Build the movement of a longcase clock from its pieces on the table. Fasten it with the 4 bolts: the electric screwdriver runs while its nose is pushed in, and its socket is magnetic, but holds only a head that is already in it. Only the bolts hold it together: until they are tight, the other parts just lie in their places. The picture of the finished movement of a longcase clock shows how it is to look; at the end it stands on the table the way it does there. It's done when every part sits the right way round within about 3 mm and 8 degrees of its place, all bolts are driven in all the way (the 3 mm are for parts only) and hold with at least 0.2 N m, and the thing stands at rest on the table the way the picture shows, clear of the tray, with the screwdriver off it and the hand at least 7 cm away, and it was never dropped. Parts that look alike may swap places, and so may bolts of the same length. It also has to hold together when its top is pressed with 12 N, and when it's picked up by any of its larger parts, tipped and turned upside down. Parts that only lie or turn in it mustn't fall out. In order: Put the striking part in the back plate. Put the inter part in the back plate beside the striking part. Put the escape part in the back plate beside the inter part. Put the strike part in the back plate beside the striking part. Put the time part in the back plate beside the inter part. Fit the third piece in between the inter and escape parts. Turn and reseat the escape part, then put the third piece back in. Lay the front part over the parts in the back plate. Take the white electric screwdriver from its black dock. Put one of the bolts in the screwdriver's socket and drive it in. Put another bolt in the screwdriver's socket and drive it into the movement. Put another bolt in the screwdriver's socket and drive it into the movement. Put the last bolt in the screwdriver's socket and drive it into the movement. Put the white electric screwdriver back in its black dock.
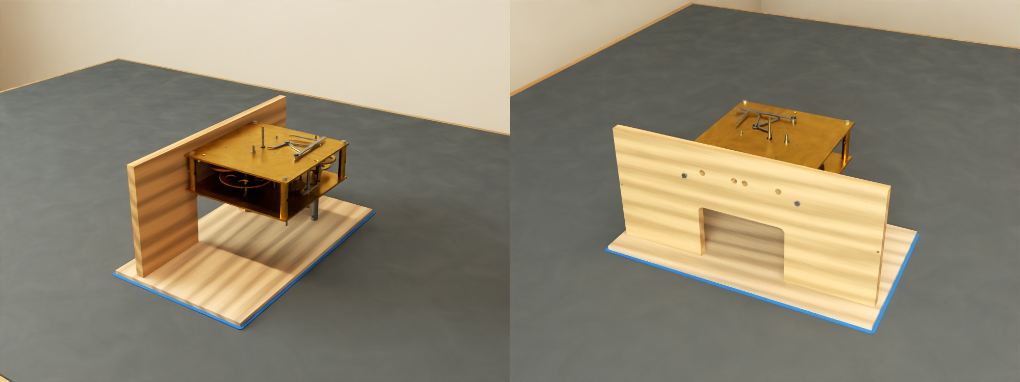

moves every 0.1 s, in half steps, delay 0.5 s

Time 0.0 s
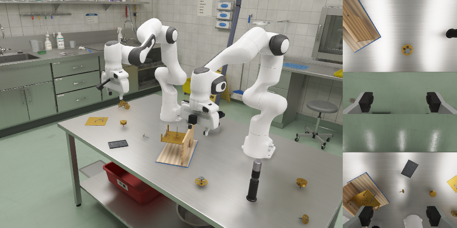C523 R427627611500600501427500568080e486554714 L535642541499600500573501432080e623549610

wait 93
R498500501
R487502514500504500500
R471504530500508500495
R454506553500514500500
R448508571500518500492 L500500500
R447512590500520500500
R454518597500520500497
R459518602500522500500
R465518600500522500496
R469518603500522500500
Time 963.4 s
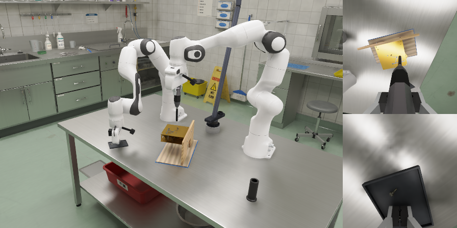C523 R423710634503600497502497400002e452576706 L511618606502600501453502412033e629548621

hold
hold
hold
hold
hold
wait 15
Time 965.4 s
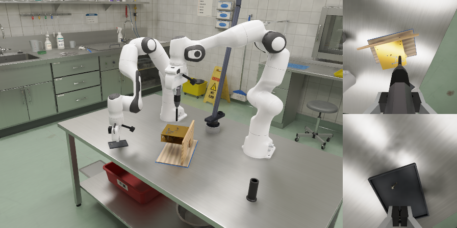C523 R423707634503600497502497400002e453573708 L511618606501600500453501412033e629548621

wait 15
R499500498500502500500 L497498502
R497496495500508496500 L485494513
R496492489501514493500 L468492529
R493488479500524488500 L451488551
R492484470502534483500 L437488563
R487482464503542477500 L427492574
R485478458502548476500 L424498573
R486476455503550473500 L424506573
R491474455508550473500 L430508567
R491472455509550472500 L443510553
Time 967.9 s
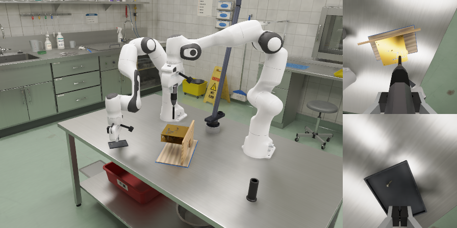C523 R422705631508600497491497400002e452574708 L505616612501600500454501411033e624549620

R495470455511548471500 L461506536
R497468458514548472500 L479502516
R502466460516546471500
R506464462518546471500
R511466466520544470500
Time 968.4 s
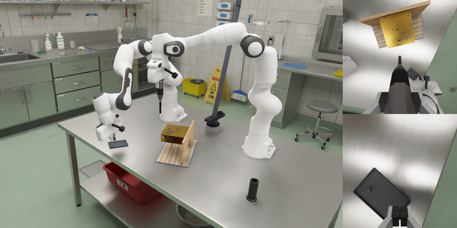C523 R419700621528596493450509414002e448579707 L486617631502600500454501411033e604554619

R519466473522542469500 L500498500
R524466482523542468500
R532468491525542467500
R538470499527540466500
R542472509530536467500
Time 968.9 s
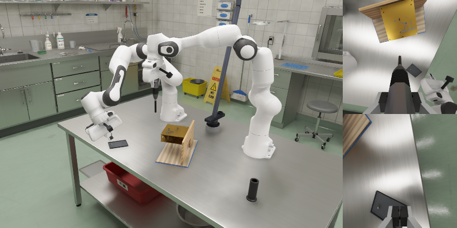C523 R419691610549587489424536446002e446584703 L480618635501600500453501412033e599556619

R543474515532534468500
R543476519534534467500
R542480525536532466500
R542482529536530466500
R541482532536528466500
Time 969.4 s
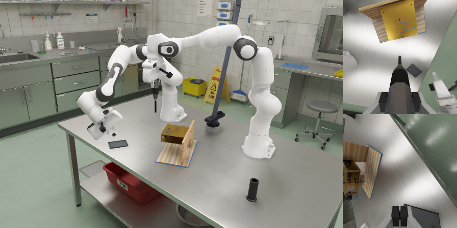C523 R427682605567573485426566489002e446585702 L480618635501600500453501412033e599556619

R539484533538524465500
R537486537539522464500
R540488537542520465500
R538490538542520465500
R538492538544516464500
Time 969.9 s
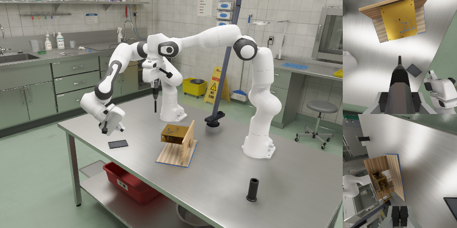C523 R438676610581555482452581534002e447581705 L480618635501600500453501412033e599556619

R534492540544514464500
R534492540545510465500
R533492541545510465500
R531494542546508463500
R531494542544504464500
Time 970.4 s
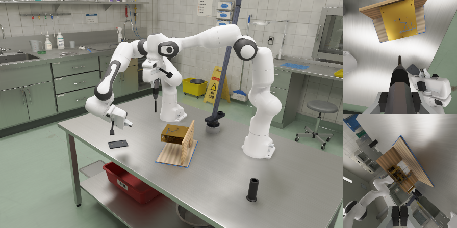C523 R448672620592535480488570570002e448578709 L480618635501600500453501412033e599556619

R533494539541502467500
R538492531537502472500
R549488521528500477500
R558484509519500485500
R560482496
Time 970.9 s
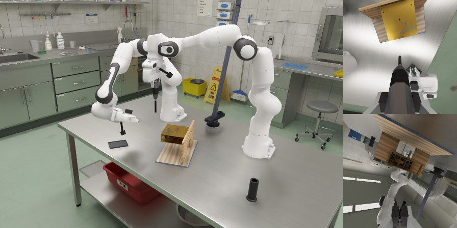C523 R457670630597512479516534593002e448577711 L480618635501600500453501412033e599556619

R555482487502500499500
R549484486
R541486491
R523492496500500500500
hold
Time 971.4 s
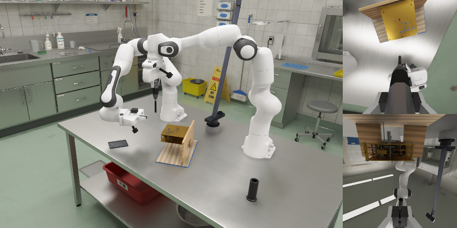C523 R469668637598495479521500598002e449575712 L480618635501600500453501412033e599556619

hold
hold
hold
hold
hold
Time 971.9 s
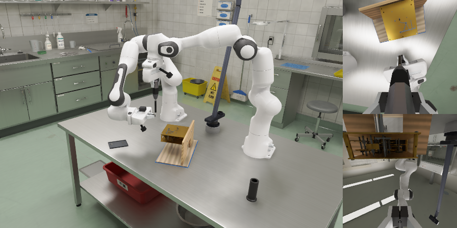C523 R480664634598495479521499598002e455570711 L480618635501600500453501412033e599556619

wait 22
R502496499499500498500
R505490502498502497500
R505488502498502497500
R503488501
R500490500
R500492500
R503494501
R506494499
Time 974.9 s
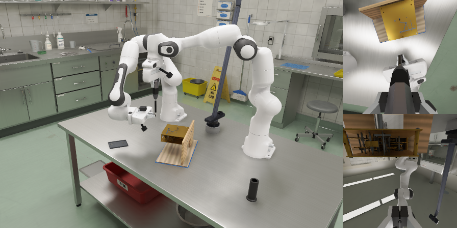C523 R481663635597493478522499598002e455570711 L480618635501600500453501412033e599556619

R506496499
R504498500499500503500
R502498499501500506500
R502496499502500512500
R500498500504500519500
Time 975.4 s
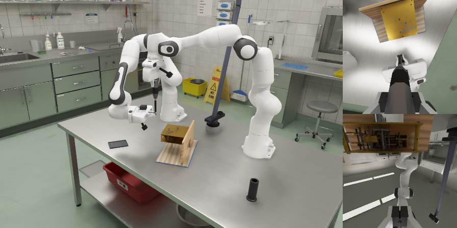C523 R481661635597493478522499598002e456569712 L480617635501600500453501412033e599556619

R498498501505500520500 L500504500501500502500
R498498501505500520500
R496496500505500520500
R496496500505500520500
R496498500504500519500
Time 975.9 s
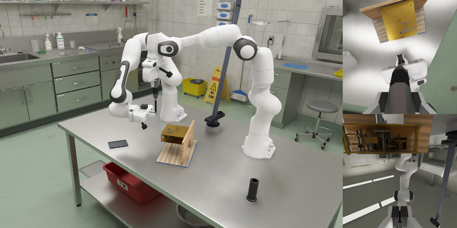C523 R482661634598499478522500598002e459567712 L480617635502600500453501412033e599556619

R497496499503500514500
R500494500502500508500
R500492500
R500492500
R500490500499500498500
